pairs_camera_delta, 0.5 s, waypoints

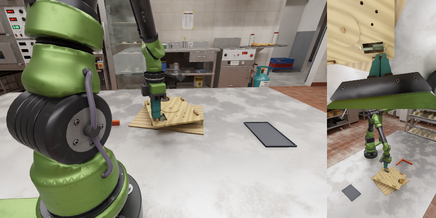R -28 18 553, 1 91 42, 32 39 -86, 6. Camera 314, -1 -90 -43

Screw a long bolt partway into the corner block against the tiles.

position x=+0 y=-1 z=+0 rotation rx=+0.0 ry=+0.1 rz=+0.0 grip=+4
